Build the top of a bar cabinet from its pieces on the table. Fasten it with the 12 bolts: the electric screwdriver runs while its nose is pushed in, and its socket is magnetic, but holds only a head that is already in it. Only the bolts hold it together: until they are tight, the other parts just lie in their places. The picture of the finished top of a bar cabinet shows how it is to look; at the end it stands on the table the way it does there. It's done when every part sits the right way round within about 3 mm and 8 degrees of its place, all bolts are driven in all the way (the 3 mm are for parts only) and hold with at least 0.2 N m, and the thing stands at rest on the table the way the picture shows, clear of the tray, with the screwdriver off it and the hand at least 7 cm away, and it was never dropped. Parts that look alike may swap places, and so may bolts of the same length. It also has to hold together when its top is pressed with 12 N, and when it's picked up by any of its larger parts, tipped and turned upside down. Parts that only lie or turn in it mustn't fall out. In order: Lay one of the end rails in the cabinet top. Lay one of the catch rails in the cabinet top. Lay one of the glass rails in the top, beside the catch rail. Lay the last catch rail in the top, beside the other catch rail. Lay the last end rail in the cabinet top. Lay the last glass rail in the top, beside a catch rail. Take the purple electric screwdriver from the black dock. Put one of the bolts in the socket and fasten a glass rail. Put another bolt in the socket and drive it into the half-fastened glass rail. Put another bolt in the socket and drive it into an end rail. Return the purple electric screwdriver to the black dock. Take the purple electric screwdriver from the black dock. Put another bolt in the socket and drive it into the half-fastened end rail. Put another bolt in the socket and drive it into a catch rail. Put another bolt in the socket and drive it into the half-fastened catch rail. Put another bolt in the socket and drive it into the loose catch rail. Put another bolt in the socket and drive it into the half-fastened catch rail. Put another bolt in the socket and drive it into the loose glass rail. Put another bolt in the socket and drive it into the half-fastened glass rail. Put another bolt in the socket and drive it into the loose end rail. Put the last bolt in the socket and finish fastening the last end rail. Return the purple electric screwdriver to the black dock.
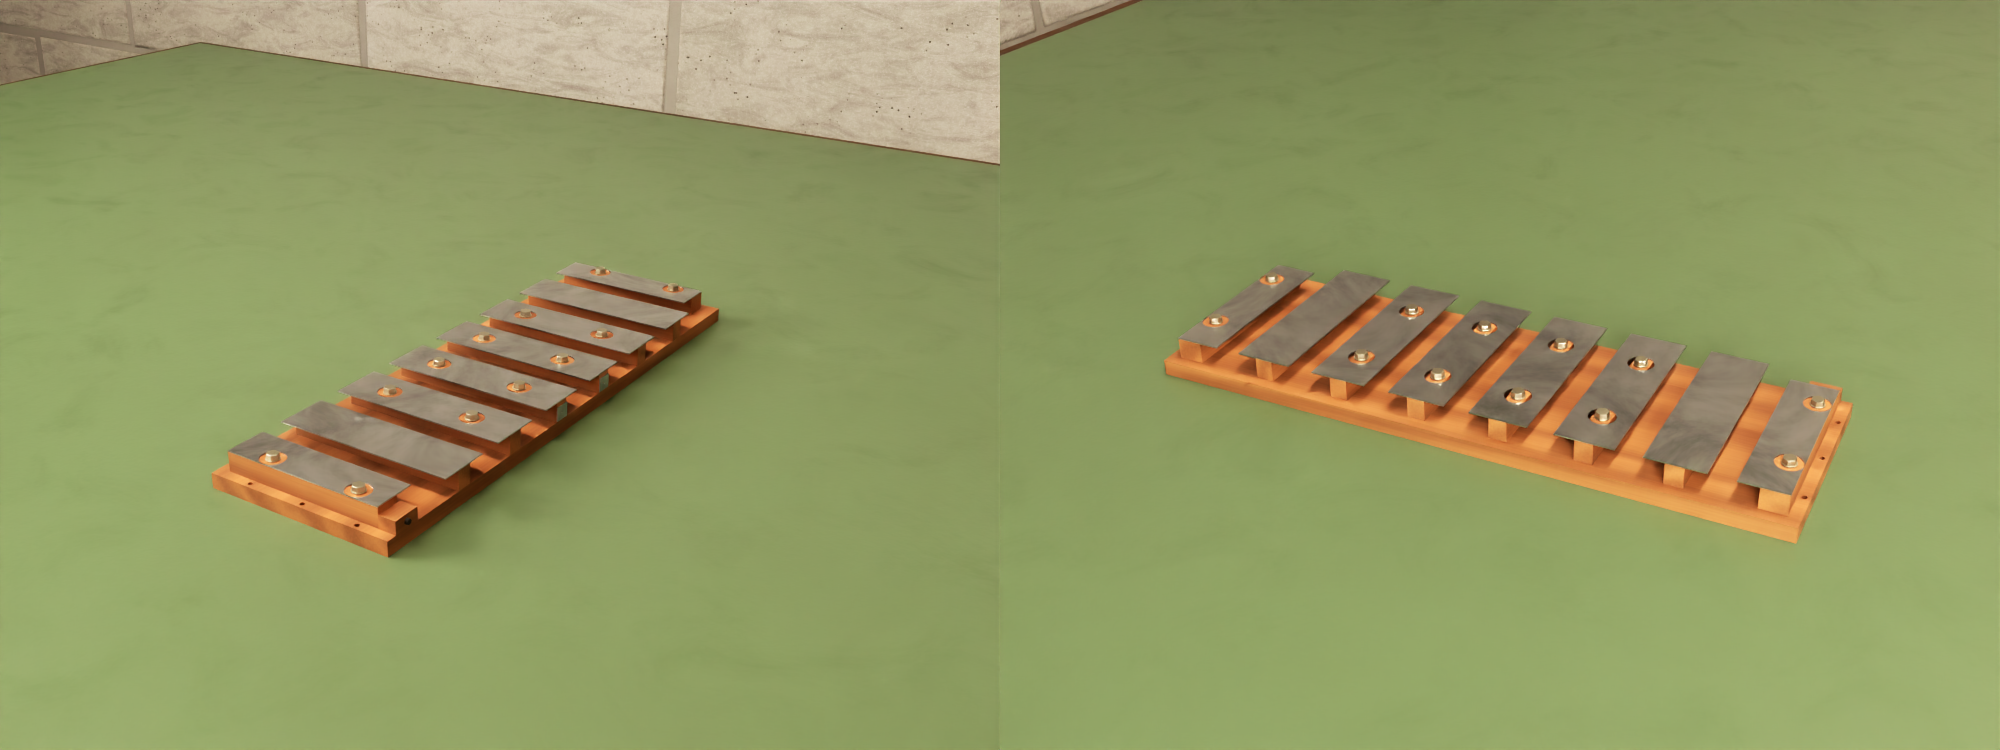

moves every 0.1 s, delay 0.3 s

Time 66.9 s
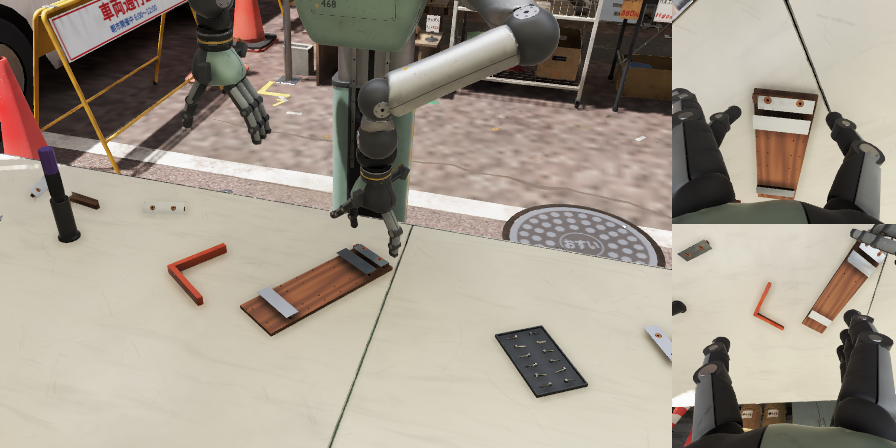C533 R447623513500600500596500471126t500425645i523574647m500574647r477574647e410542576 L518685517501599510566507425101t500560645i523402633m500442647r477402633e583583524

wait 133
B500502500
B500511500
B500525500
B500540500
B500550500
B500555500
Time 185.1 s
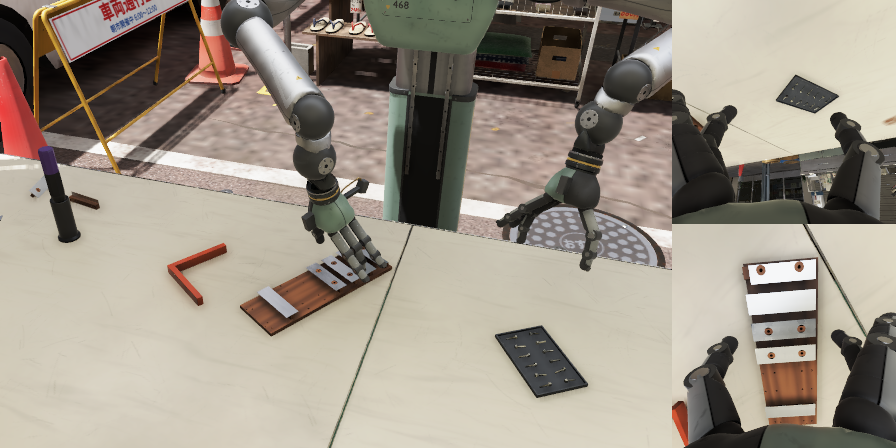C533 R501686505520597514566498424111t500435645i523600632m500563646r477600631e455587555 L598667482475591466567491426111t500566645i523397629m500437647r477398629e676578544

R464498525497484503500
R460497525498482503500
R458499527498482503500e478488518
R455499527498482504500 Le499501498
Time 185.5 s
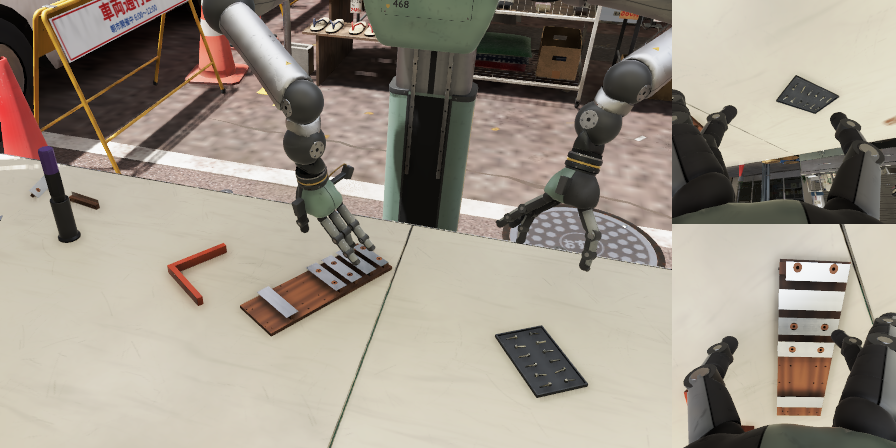C533 R490683514514598513577497437111t500435645i523600632m500563646r477600631e442580562 L598667482475591466567491426111t500566645i523397629m500437647r477398629e676578544

R454499528498482504500e477489523
R455500530499482504500 Le499504499
R455499528499482504500e480489524
R456502529500482504500
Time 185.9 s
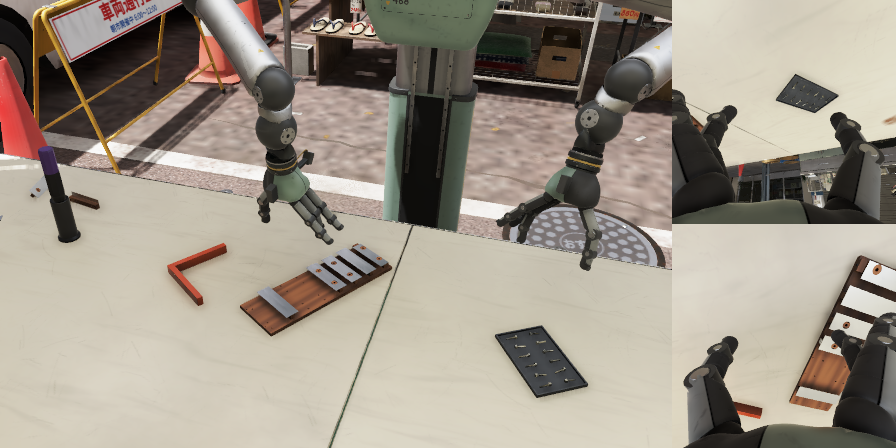C533 R471683525506599512592500461111t500435645i523600632m500563646r477600631e430576572 L598668482475591466567491426111t500566645i523397629m500437647r477398629e676578544

R456498525500482504500
R456497527501482504500
R456496527501481504500
R457497526501482504500
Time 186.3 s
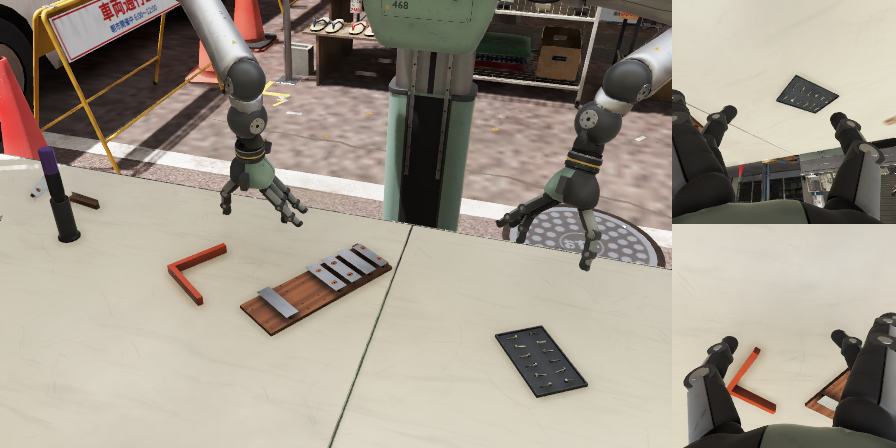C533 R453683535498599511599504484111t500435645i523600632m500563646r477600631e423572581 L598667482475591466567491426111t500566645i523397629m500437647r477398629e676579545

R458498525501482504500
R457499524502482504500
R456499522502482504500
R454498523503482504500
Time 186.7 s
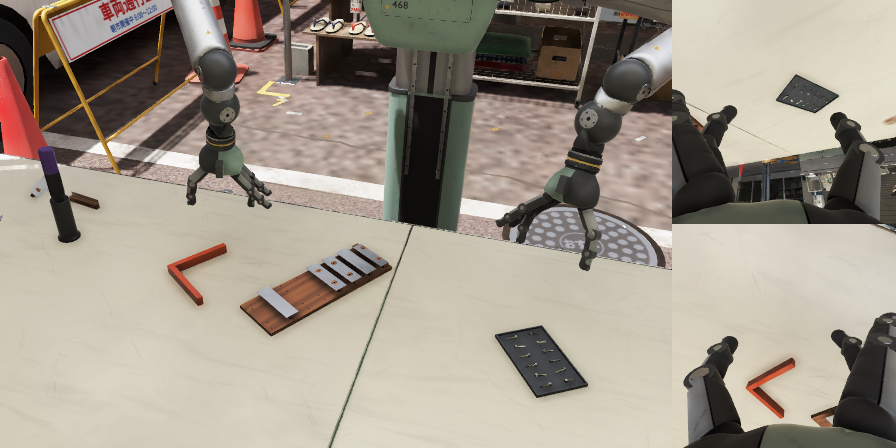C533 R431682548488599510598510516111t500435645i523600632m500563646r477600631e414569598 L598667482475591466567491426111t500566645i523397629m500437647r477398629e676579544

R455498523503482504500e492507529
R456500522503482505500
R457501521504483505500
R456500519504482505500e497506521
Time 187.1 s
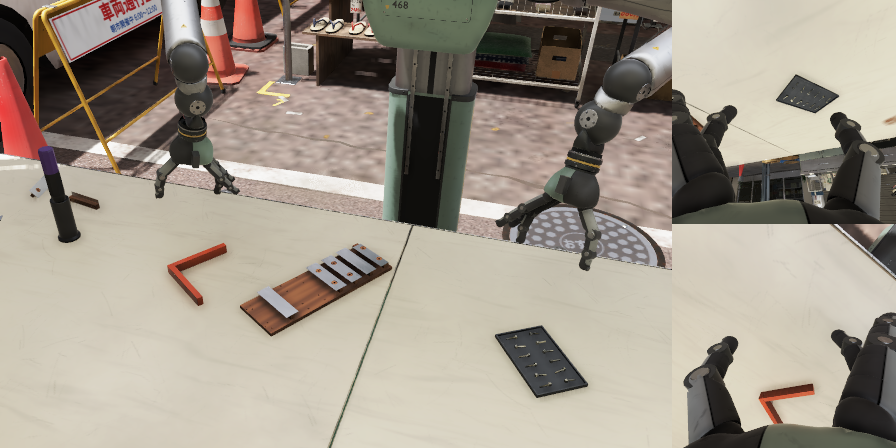C533 R411682557480598509589514543111t500435645i523600632m500563646r477600631e410570611 L598667482475591466567491426111t500566645i523397629m500437647r477398629e676579544

R456500519505482505500 Le498497498
R455499519505483505500e498507520
R454498517505483505500 Le498496498
R454500520506483504500e499508517
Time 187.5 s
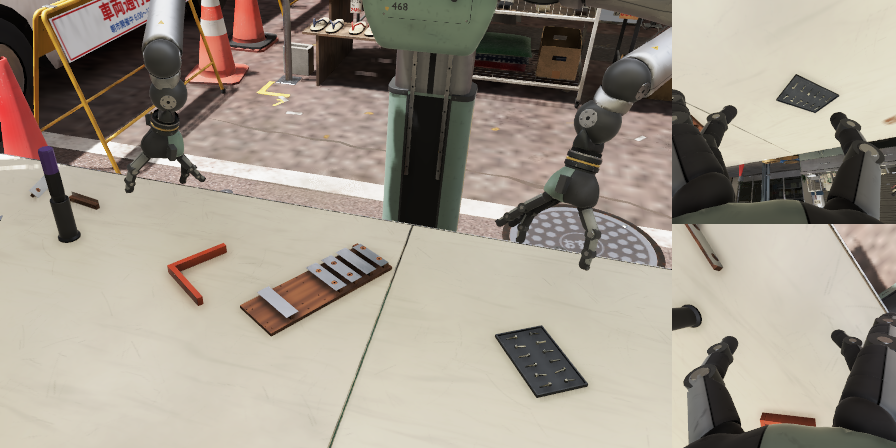C533 R393682564472596508576517563111t500435645i523600632m500563646r477600631e408572619 L597667482475591466567491426111t500566645i523397629m500437647r477398629e677580545

R453497517505482505500 Le498496498
R454500519507483505500e500506511
R453497513506483505500
R451499510507483505500
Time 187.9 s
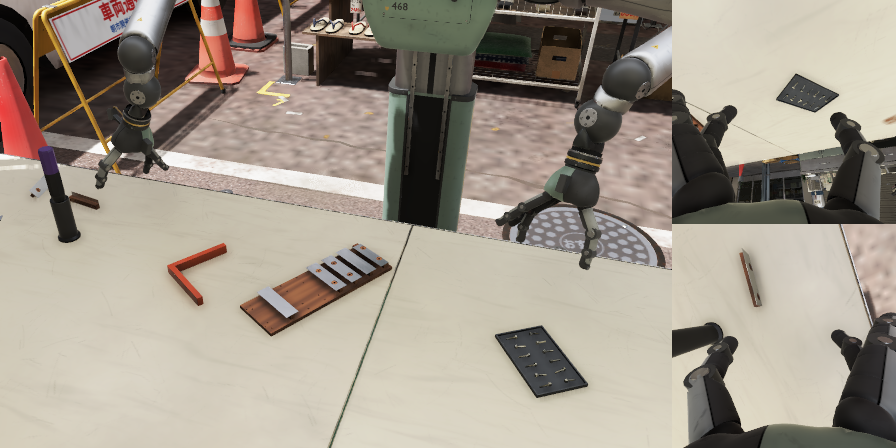C533 R370682573463593507553514584111t500435645i523600632m500563646r477600631e407573629 L597667482475591466567491426111t500566645i523397629m500437647r477398629e676579544

R452497500507484505500
R456501494507485505500
R459504490507487505500e503513469
R466507484505490503500 Le498496498
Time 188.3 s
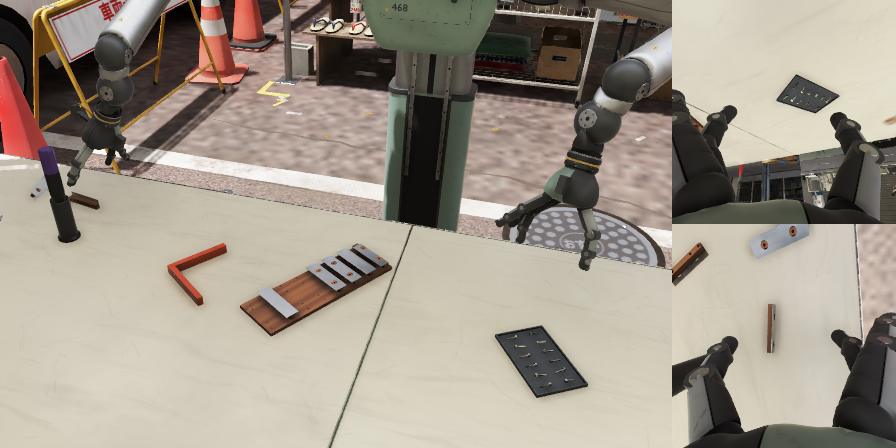C533 R351682577456590506531509595111t500435645i523600632m500563646r477600631e407575629 L597667482475591466567491426111t500566645i523397629m500437647r477398629e676579544

R473510478503493502500e510523455
R481509472
R489510473501499501500
R496504480
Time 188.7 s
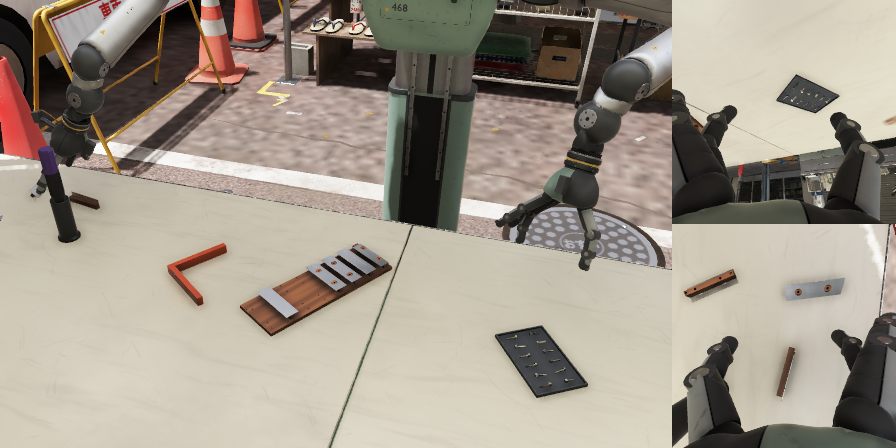C533 R330684571449586506511500599111t500435645i523600632m500563646r477600631e410582611 L597666482475591466567491426111t500566645i523397629m500437647r477398629e676578544

hold
hold
hold
hold
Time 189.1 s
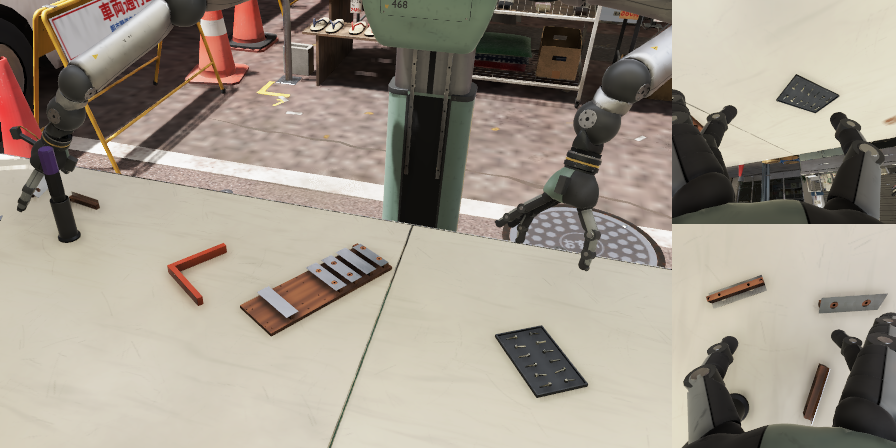C533 R326687562449586506509499600111t500435645i523600632m500563646r477600631e416590598 L597667482475591466567491426111t500566645i523397629m500437647r477398629e676578544

hold
hold
hold
hold
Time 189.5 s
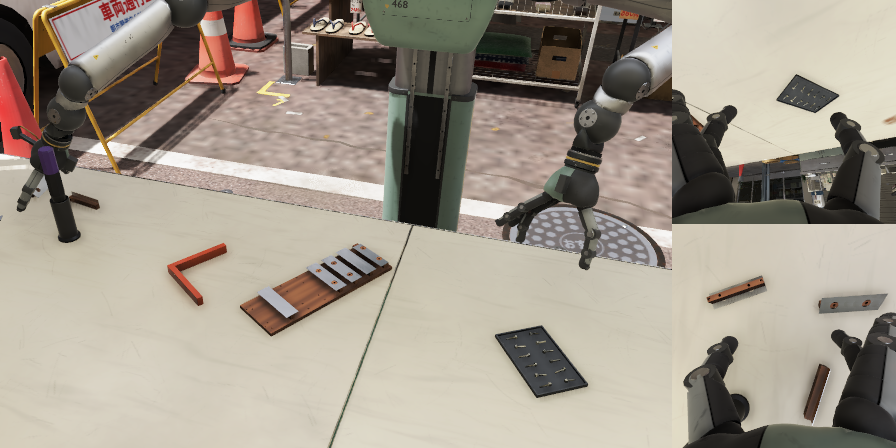C533 R326687562448585506509499600111t500435645i523600632m500563646r477600631e416590598 L597667482475591466567491426111t500566645i523397629m500437647r477398629e676578544

hold
hold
hold
hold
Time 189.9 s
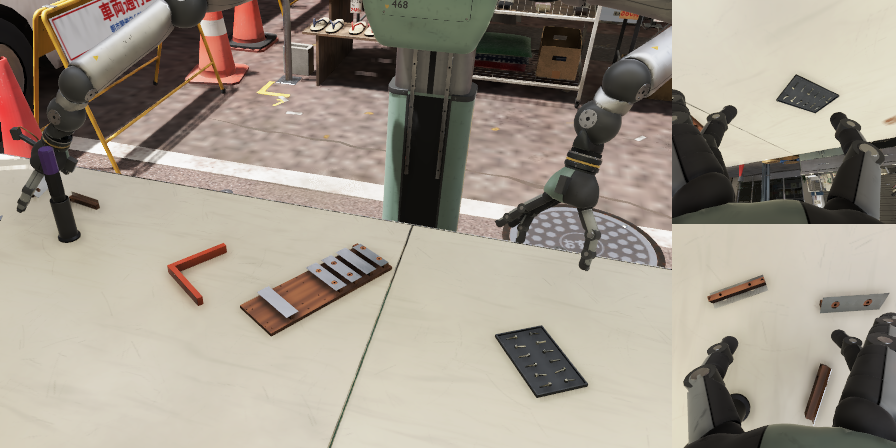C533 R326687562448585506509499600111t500435645i523600632m500563646r477600631e416590598 L597667482475591466567491426111t500566645i523397629m500437647r477398629e676578544

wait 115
R500499504
R499499509
R496498516
R494497522
R493496529
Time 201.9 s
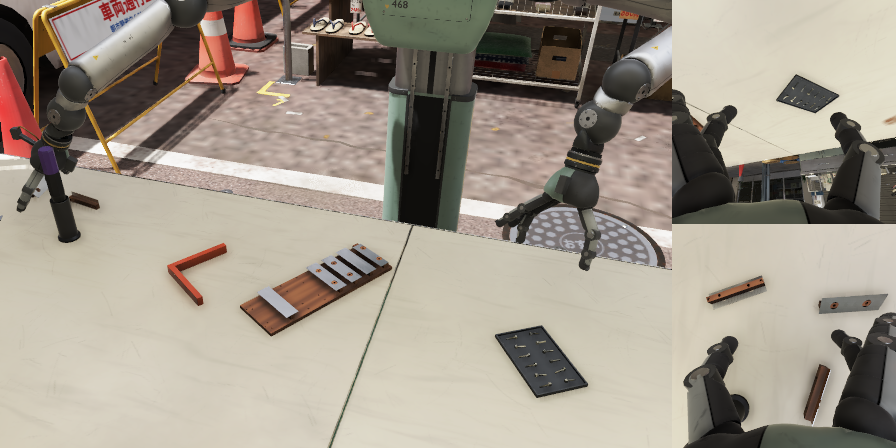C533 R325688563448585506509499600111t500435645i523600632m500563646r477600631e415590599 L597667482475591466567491426111t500566645i523397629m500437647r477398629e676578544

R492496533500501501500
R491496534
R490497533
R491497530
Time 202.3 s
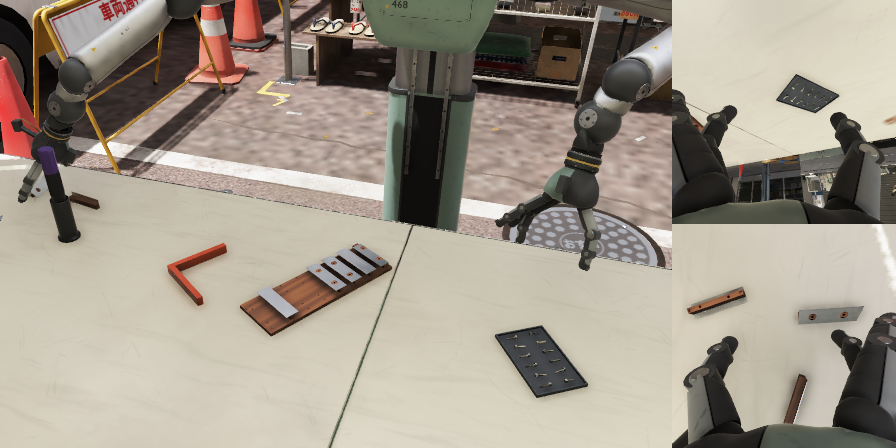C533 R321686575448585506510499600111t500435645i523600632m500563646r477600631e412587609 L597667482475591466567491426111t500566645i523397629m500437647r477398629e676578544

R494497525
R496498519
R497498512
R499498506
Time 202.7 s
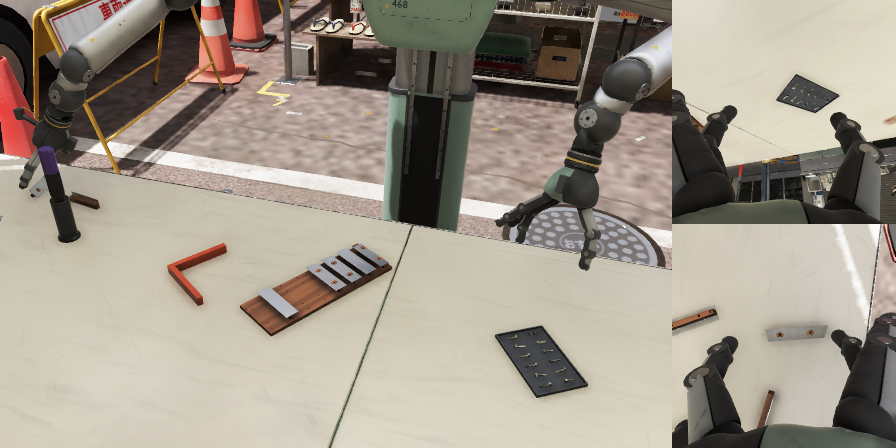C533 R317686586448585506510499600111t500435645i523600632m500563646r477600631e410586615 L597667482475591466567491426111t500566645i523397629m500437647r477398629e676578544

hold
hold
hold
hold
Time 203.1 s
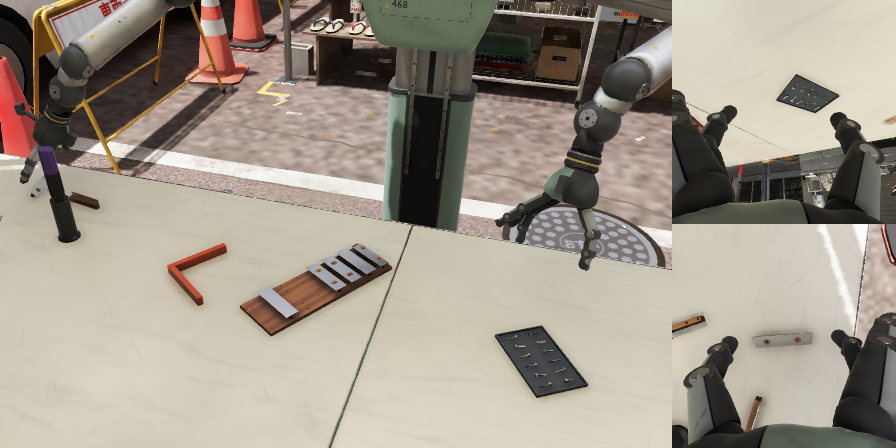C533 R316686591448585506510499600111t500435645i523600632m500563646r477600631e409585619 L597667482475591466567491426111t500566645i523397629m500437647r477398629e676578544

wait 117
R501502501
R501507500
R502513499499500499500
R502516500
R501517500500500499500
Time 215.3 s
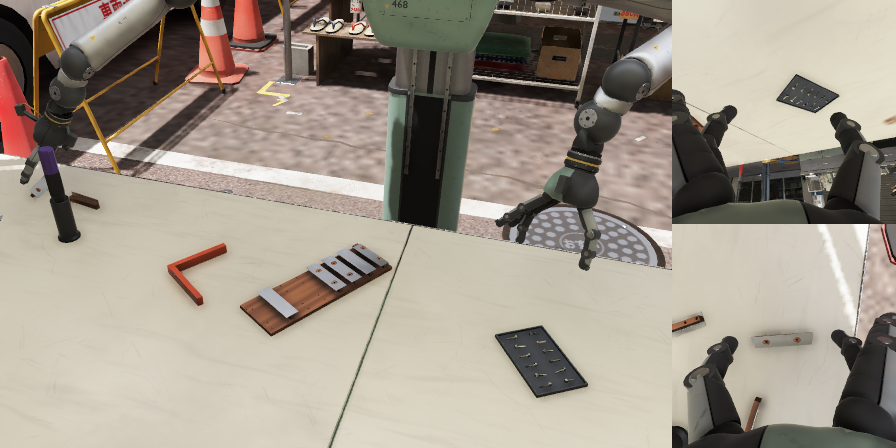C533 R316687591448585506510499600111t500435645i523600632m500563646r477600631e410586618 L597667482475591466567491426111t500566645i523397629m500437647r477398629e676578544

R501516501500500499500
R501512501
R501506501
hold
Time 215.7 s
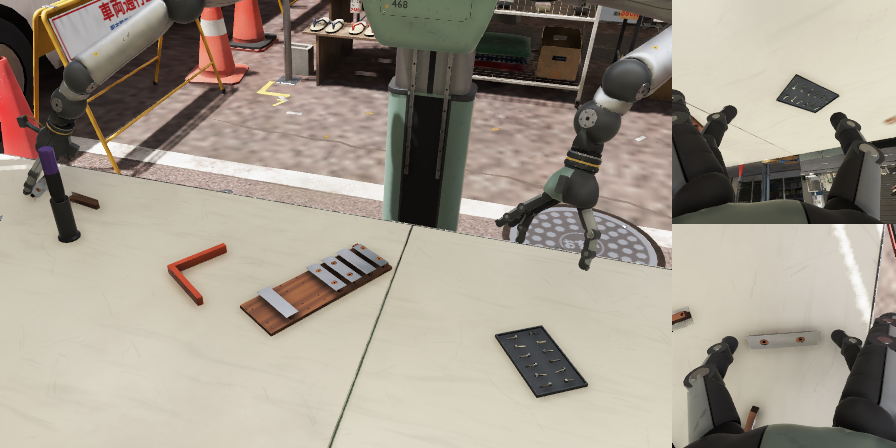C533 R316694590449586506510499600111t500435645i523600632m500563646r477600631e412592614 L597667482475591466567491426111t500566645i523397629m500437647r477398629e676578544

hold
hold
hold
hold
hold
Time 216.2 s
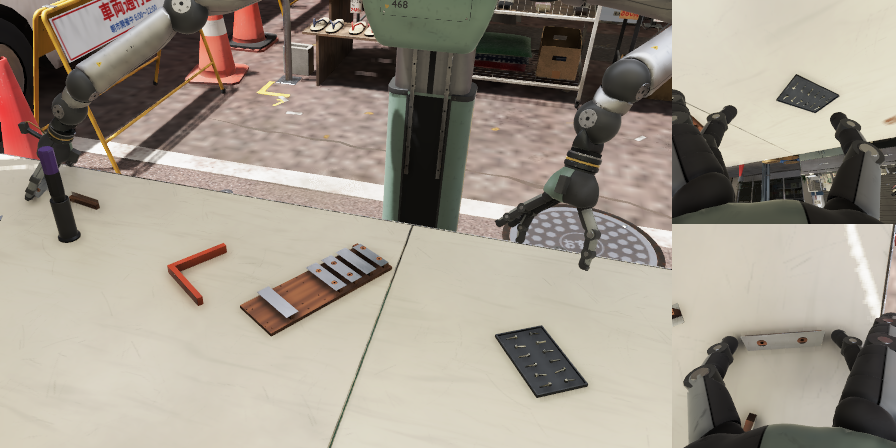C533 R316697590449586506510499600111t500435645i523600632m500563646r477600631e414597611 L597667482475591466567491426111t500566645i523397629m500437647r477398629e676578544

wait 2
R501500501
R501502501
R502503500
R501502500
R502498501
R502498501
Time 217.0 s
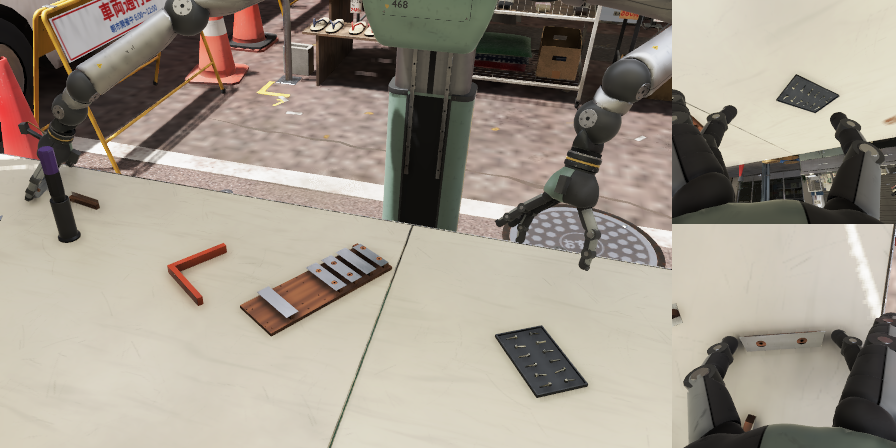C533 R316698590449586506510499600111t500435645i523600632m500563646r477600631e415599610 L597667482475591466567491426111t500566645i523397629m500437647r477398629e676578544

hold
hold
Rt500501500
hold
